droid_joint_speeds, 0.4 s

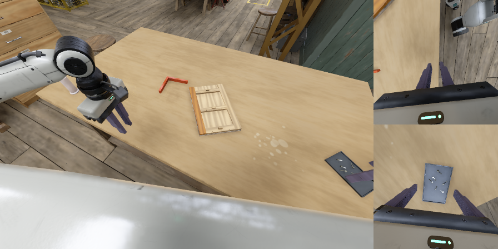R joints 92 89 -112 82 -87 71 -38, 352 -607 47, 0 0 -100, 50 -86 0, 122. L joints 67 64 -68 125 83 -97 138, 367 269 132, 0 0 -100, -98 18 0, 26. Torso joints 346. Base. Camera 140 10 542, 54 8 -84, 14 -99 0

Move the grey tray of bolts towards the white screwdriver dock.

[-0.14, -0.13, -0.07, -0.08, 0.05, -0.21, 0.02, 0.05, 0.00, 0.00, 0.00, 0.00, 0.00, 0.00, 0.00, 0.80, 0.000, 0.000, 0.000, 0.000]
